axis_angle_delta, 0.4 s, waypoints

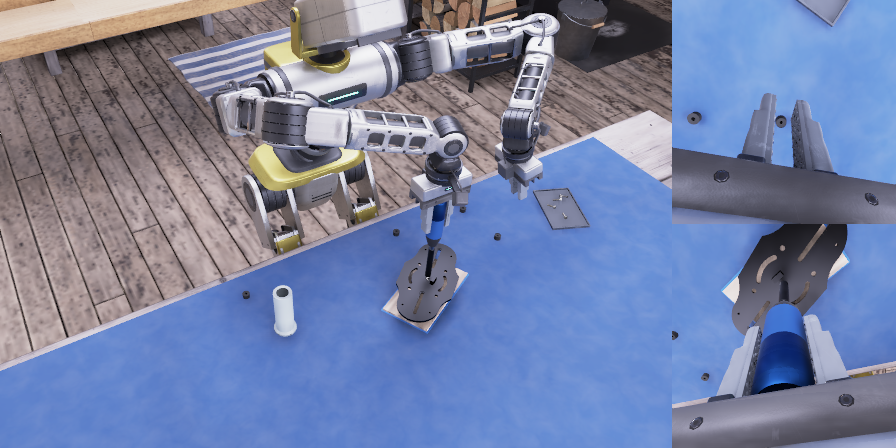R 423 40 972, -1 0 -100, -2 -100 0, 35. L 351 338 882, 1 24 -97, 100 -5 0, 15. Base. Camera 1171 -601 1854, -65 36 -68, 48 88 0

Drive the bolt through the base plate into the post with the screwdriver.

right position: -0.1 0.0 -0.4; rotation: 0.00 -0.01 -1.00 10.8; gripper: 2.5
left position: 0.0 0.0 0.0
base: 0.0 0.0 0.0
